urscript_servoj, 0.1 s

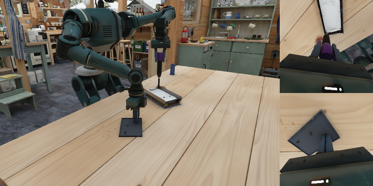R joints 71 47 -95 77 -99 69 -159, 509 -310 15, 0 0 -100, -19 98 0, 2. L joints 106 29 -107 109 -79 77 24, 410 82 216, 0 0 -100, -79 -61 0, 35. Torso joints 398. Base. Camera 939 -918 436, -52 77 -36, 83 56 0
servoj([1.2314, 0.8155, -1.6538, 1.3379, -1.7301, 1.1997, -2.7754]) # right
rq_move(251) # right
servoj([1.8567, 0.5066, -1.8661, 1.8942, -1.3785, 1.3502, 0.4202]) # left
rq_move(175) # left
set_torso([0.398])
set_base([0.000, 0.000, 0.0000])

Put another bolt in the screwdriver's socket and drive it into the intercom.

servoj([1.2443, 0.8185, -1.6489, 1.3509, -1.7185, 1.2260, -2.7539]) # right
rq_move(255) # right
servoj([1.8525, 0.5064, -1.8683, 1.8940, -1.3830, 1.3474, 0.4206]) # left
rq_move(255) # left
